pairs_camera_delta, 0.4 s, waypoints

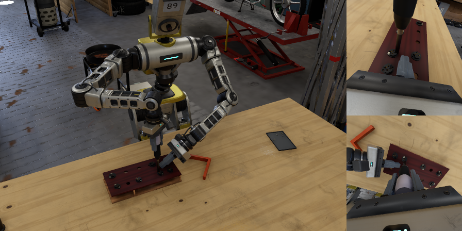R -66 121 1344, 5 84 54, -51 48 -71, 34. L -48 217 1448, -76 65 -4, -46 -48 75, 0. Base. Camera 1794, 0 -84 -55

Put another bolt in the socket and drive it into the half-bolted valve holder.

R: position x=+0 y=-12 z=-5 rotation rx=+0.0 ry=+0.1 rz=-0.1 grip=-34 | L: position x=+2 y=+16 z=+20 rotation rx=+2.1 ry=+1.8 rz=-2.3 grip=+1 | base forward=+0 left=+0 turn_left=+0.0
